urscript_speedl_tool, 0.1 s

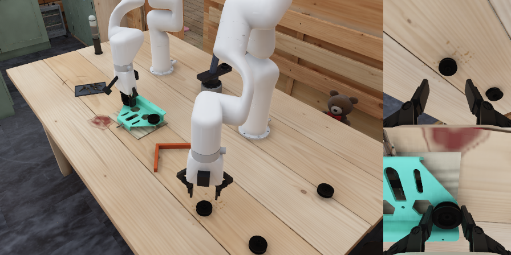R -273 754 1160, 0 100 1, -70 -1 72, 49. L 36 718 615, 0 100 0, 99 0 -12, 66. Camera 810, 0 62 79, 100 0 0

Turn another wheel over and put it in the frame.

speedl(in_tool([0.002, 0.001, 0.007, 0.00, 0.00, 0.00]), a=5) # right
rq_move(169) # right
speedl(in_tool([0.000, 0.000, 0.000, 0.00, 0.00, 0.00]), a=5) # left
rq_move(64) # left
